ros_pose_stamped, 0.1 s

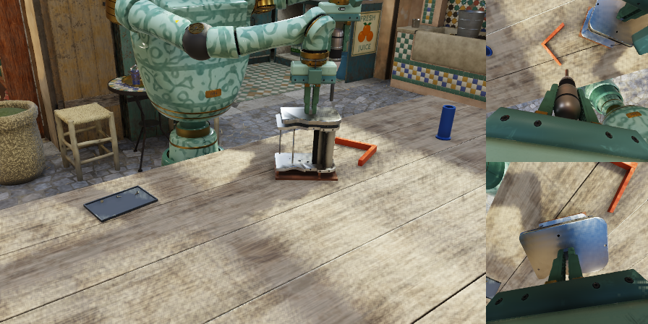R 556 57 181, -1 0 -100, 58 81 0, 7. L 451 240 306, 1 -1 -100, -50 -87 0, 35. Base. Camera 1397 -736 553, -75 51 -42, 57 82 0
right_pose: {position: {x: 0.5556, y: 0.0572, z: 0.1811}, orientation: {x: -0.305, y: -0.952, z: 0.000, w: 0.003}}
right_gripper: {position: 0.0070}
left_pose: {position: {x: 0.4505, y: 0.2400, z: 0.3065}, orientation: {x: 0.967, y: -0.256, z: 0.004, w: 0.002}}
left_gripper: {position: 0.0350}
base: {forward: 0.0000, left: 0.0000, turn_left: 0.000}

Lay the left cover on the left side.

right_pose: {position: {x: 0.5542, y: 0.0562, z: 0.1764}, orientation: {x: -0.305, y: -0.952, z: -0.001, w: 0.002}}
right_gripper: {position: 0.0000}
left_pose: {position: {x: 0.4504, y: 0.2398, z: 0.3076}, orientation: {x: 0.967, y: -0.256, z: 0.003, w: 0.003}}
left_gripper: {position: 0.0004}
